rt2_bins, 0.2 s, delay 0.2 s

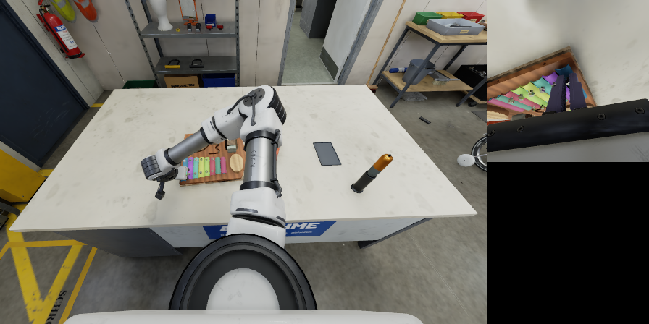R 669 260 46, 46 -3 -89, 5 100 0, 8. Base. Head 0 52. Camera 245 0 683, 62 0 -79, 0 -100 0

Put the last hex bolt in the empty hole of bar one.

0 128 128 128 128 128 128 238 128 128 128 128 128
